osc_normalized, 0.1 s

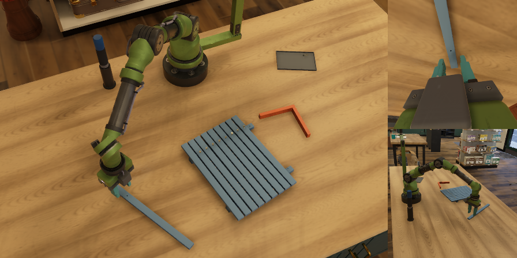R 406 -372 46, 0 0 -100, 48 -88 0, 38. Camera 1026 -385 1171, -53 22 -82, 38 92 -1

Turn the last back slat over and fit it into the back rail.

[0.045, 0.025, -0.014, 0.000, 0.000, 0.000, 0.19]
